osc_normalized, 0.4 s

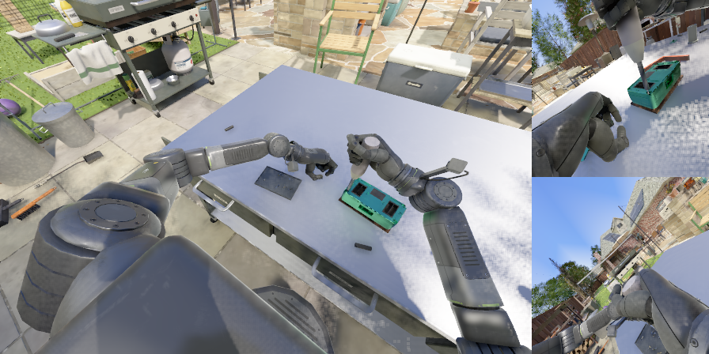R 463 107 248, -50 86 2, 85 49 21, 0, tips 37 64 103, 20 35 73, 6 33 73, -9 28 70, -21 27 69. L 530 138 37, 8 -41 -91, -73 60 -33, 1, tips 18 -35 106, 18 -59 108, 6 -43 74, -10 -40 66, -21 -39 59. Base. Head 36 50. Camera 81 46 589, 48 38 -79, 58 -81 -3

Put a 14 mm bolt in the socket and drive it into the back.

[0.003, -0.002, -0.013, 0.000, 0.000, 0.000, 1.00, 0.000, 0.000, 0.000, 0.000, 0.000, 0.000, 0.000, 0.000, 0.000, 0.000, 0.000, 0.000, 0.000, 0.000, 0.000, 0.000, 0.000, 0.000, 0.000, 0.000, 0.000, 0.98, 0.000, 0.000, 0.000, 0.000, 0.000, 0.000, 0.000, 0.000, 0.000, 0.000, 0.000, 0.000, 0.000, 0.000, 0.000, 0.000, 0.000, 0.000, 0.000, 0.000]
